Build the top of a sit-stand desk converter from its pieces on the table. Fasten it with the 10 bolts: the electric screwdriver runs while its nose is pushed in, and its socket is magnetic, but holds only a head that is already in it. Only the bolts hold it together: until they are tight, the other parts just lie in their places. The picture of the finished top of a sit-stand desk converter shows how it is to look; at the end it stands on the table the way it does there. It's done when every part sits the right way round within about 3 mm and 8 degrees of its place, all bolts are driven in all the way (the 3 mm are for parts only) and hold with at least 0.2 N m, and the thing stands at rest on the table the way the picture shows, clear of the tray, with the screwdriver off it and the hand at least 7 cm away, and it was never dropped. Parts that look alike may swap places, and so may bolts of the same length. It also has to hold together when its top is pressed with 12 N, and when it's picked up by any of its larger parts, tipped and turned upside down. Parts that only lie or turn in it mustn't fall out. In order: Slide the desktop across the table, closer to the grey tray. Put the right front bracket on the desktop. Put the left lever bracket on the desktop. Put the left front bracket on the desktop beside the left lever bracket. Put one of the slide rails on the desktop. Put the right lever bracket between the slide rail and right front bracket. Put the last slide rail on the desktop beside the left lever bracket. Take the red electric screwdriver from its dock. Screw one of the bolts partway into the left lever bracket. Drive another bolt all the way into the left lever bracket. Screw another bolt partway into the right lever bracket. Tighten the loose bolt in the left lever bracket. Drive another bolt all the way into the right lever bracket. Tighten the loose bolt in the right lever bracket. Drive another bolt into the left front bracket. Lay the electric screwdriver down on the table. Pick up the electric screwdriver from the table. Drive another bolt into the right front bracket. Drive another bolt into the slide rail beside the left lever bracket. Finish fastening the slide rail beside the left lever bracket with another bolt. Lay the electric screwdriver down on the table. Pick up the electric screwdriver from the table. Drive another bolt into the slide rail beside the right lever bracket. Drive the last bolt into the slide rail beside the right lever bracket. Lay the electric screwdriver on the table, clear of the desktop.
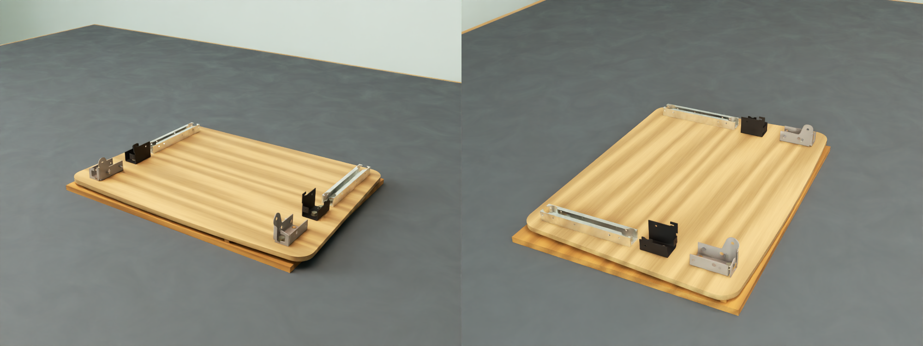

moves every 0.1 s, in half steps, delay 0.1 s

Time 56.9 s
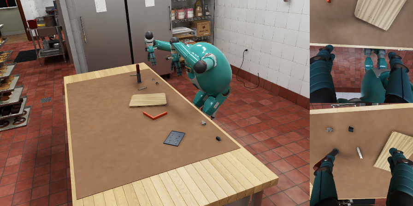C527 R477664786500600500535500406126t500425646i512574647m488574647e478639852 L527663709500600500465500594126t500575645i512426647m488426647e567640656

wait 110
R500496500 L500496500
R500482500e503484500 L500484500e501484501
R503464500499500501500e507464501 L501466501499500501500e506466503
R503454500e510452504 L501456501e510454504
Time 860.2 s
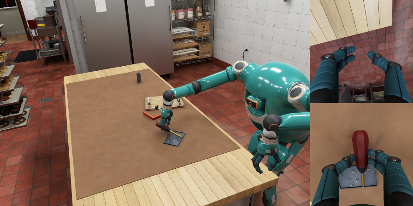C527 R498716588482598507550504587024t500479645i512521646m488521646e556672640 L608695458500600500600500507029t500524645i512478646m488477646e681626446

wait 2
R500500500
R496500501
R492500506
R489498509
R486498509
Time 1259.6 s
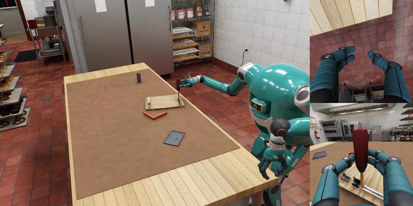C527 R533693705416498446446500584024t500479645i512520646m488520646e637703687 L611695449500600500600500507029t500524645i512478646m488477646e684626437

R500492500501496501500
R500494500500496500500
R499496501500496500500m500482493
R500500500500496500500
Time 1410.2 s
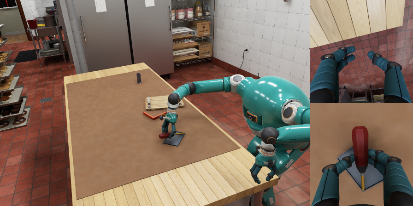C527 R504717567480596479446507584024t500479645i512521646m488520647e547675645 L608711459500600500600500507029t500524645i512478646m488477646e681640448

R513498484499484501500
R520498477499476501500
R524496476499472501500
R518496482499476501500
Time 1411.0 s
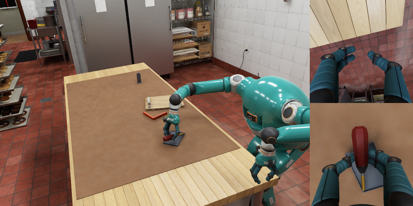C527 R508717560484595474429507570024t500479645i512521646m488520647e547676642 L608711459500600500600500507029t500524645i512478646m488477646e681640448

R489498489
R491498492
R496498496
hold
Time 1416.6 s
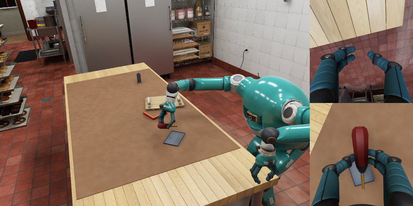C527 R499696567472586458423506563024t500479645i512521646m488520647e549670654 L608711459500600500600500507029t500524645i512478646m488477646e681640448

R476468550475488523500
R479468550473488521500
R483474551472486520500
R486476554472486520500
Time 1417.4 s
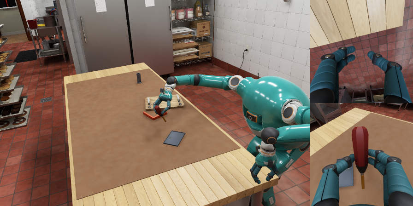C527 R493685590461550422411502546024t500479645i512521646m488520647e566676687 L608711459500600500600500507029t500524645i512478646m488477646e681640448

R506486559472490514500
R509488559472488514500
R507490564472490514500
R509492565473490513500
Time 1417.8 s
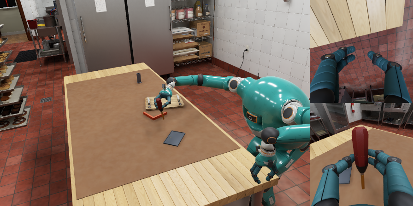C527 R495682603463528411408501539024t500479645i512521646m488520647e576684696 L608711459500600500600500507029t500524645i512478646m488477646e681640449

R512494568472490511500
R513496572472490511500
R509500582475494511500
R502502592477500509500
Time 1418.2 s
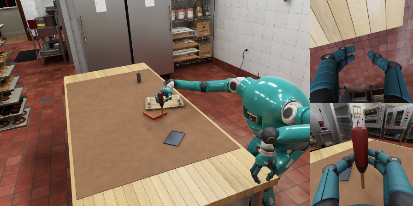C527 R497680620466506406406500534024t500479645i512521646m488520647e584700697 L608711459500600500600500507029t500524645i512478646m488477646e681640449

R489502596484512504500e533528507
R476502595492522503500
R471500595499526501500
R467502596500530500500
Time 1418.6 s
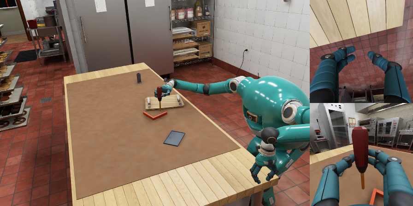C527 R492680641453498412412500547024t500479645i512521646m488520647e591704699 L608711459500600500600500507029t500524645i512478646m488477646e681640448

R467498596500530500500e523490520
R467502596500530500500
R467500596500532500500
R465500595500532500500
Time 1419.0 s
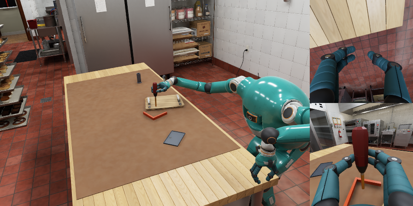C527 R484680663434498425425500566024t500479645i512521646m488520647e595702702 L608711459500600500600500507029t500524645i512478646m488477646e681640449

R464500596500532500500
R464498596500532500500e503482508
R466496593500530500500
R469498591500530500500
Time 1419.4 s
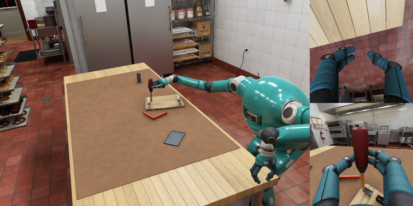C527 R476680685419498442442500581024t500479645i512521646m488520647e595699704 L608710459500600500600500507029t500524645i512478646m488477646e681640448

R472502579500526500500
R476502564500522500500
R485506541500514500500
R492514520500508500500
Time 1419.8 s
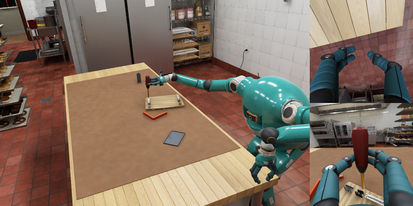C527 R471681699410498455455500590024t500479645i512521646m488520647e593698703 L608711459500600500600500507029t500524645i512478646m488477646e681640448

R497512506
hold
R500500500
R500500500
hold
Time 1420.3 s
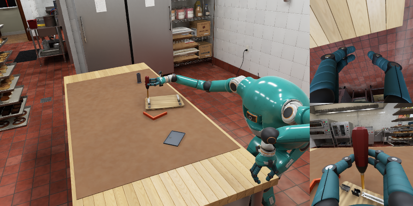C527 R470683700410498457457500590024t500479645i512521646m488520647e593699703 L608711459500600500600500507029t500524645i512478646m488477646e681640448

hold
hold
hold
hold
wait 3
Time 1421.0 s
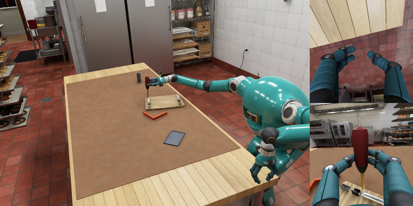C527 R470683700410498457457500590024t500479645i512521646m488520647e593699703 L608711459500600500600500507029t500524645i512478646m488477646e681640448

hold
hold
hold
hold
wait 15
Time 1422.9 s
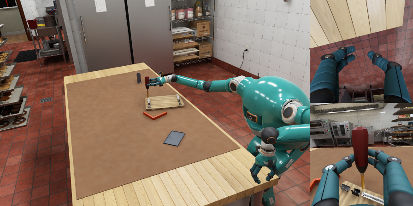C527 R470683700410498457457500590024t500479645i512521646m488520647e593699703 L608711459500600500600500507029t500524645i512478646m488477646e681640448

hold
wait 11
R500504500503500497500
R500512497503500494500
R500522497
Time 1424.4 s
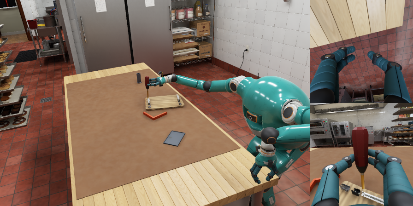C527 R470684700410500457457499590024t500479645i512521646m488520647e593698703 L608711459500600500600500507029t500524645i512478646m488477646e681640448

R500526500
R500522500
R500514500
R500506500
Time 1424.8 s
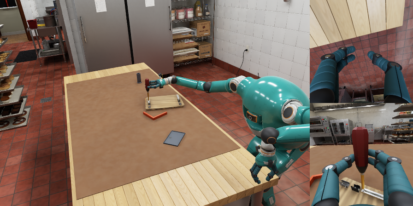C527 R470689700410501457457500590024t500479645i512521646m488520647e593701702 L608711459500600500600500507029t500524645i512478646m488477646e681640448

hold
hold
hold
hold
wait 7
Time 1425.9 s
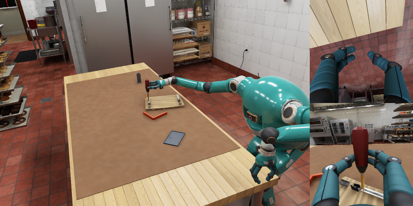C527 R470690700410501457457500590024t500479645i512521646m488520647e593701702 L608711459500600500600500507029t500524645i512478646m488477646e681640448

hold
hold
hold
hold
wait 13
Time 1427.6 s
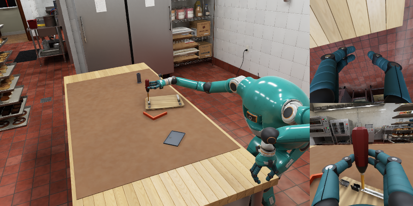C527 R470690700410501457457500590024t500479645i512521646m488520647e593701702 L608711459500600500600500507029t500524645i512478646m488477646e681640448

hold
hold
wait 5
R503500500
hold
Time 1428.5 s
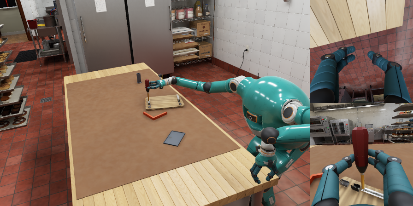C527 R470690700410501457457500590024t500479645i512521646m488520647e593701702 L608711459500600500600500507029t500524645i512478646m488477646e681640448

hold
R500500500
R500502500
R500504500
hold
